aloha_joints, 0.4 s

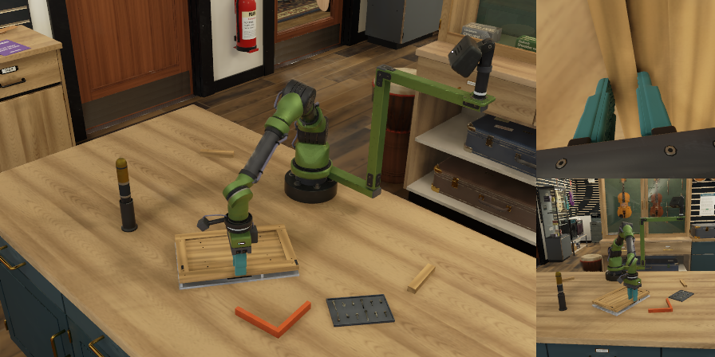R joints -33 45 -19 83 -1 64 -154, 468 174 42, 0 0 -100, -56 -83 0, 25. Camera 1329 1145 1051, -61 -61 -50, -71 70 0
[-0.575, 0.784, -0.332, 1.448, -0.022, 1.124, -2.683, 0.27]

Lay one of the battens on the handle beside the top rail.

[-0.574, 0.787, -0.329, 1.448, -0.022, 1.121, -2.688, 0.43]
